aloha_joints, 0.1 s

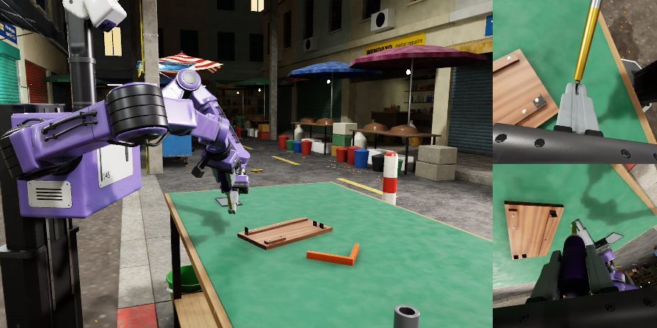R joints 108 22 78 110 -60 -44 24, 403 138 988, 2 68 -74, -94 27 22, 31. L joints 150 39 -11 118 29 -50 63, 402 259 861, 1 -67 -74, -100 -1 0, 2. Torso joints 696. Base. Camera 603 -950 1203, -12 98 -15, 99 12 0
[2.616, 0.688, -0.192, 2.054, 0.503, -0.866, 1.092, 0.02, 1.889, 0.389, 1.362, 1.913, -1.043, -0.760, 0.413, 0.33, 0.696, 0.000, 0.000, 0.000]

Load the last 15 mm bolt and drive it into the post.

[2.620, 0.688, -0.195, 2.057, 0.503, -0.867, 1.093, 0.00, 1.879, 0.382, 1.367, 1.911, -1.063, -0.758, 0.366, 0.23, 0.696, 0.000, 0.000, 0.000]
